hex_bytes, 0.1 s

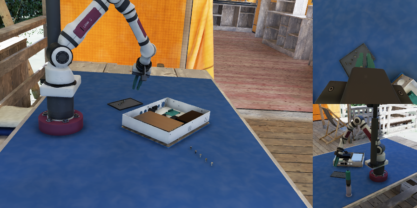R -63 470 1462, -20 85 48, 98 17 10, 10. Camera 557, 3 35 94, 100 -8 0

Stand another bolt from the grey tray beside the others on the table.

81677D89282E7C56B7DFF
